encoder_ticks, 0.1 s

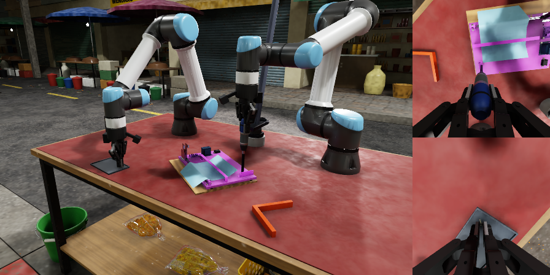R joints -3 23 114 136 90 -121, 598 -312 30, 0 1 -100, 88 47 0, 6. L joints 20 -7 117 111 90 -18, 406 151 212, 1 0 -100, -61 -79 0, 29. Camera 1262 600 482, -77 -55 -31, -58 81 0
2015,2306,3344,3599,3067,669,6,2276,1964,3384,3308,3073,1848,29

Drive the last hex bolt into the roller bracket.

2015,2306,3343,3598,3067,669,0,2276,1964,3384,3308,3073,1848,0
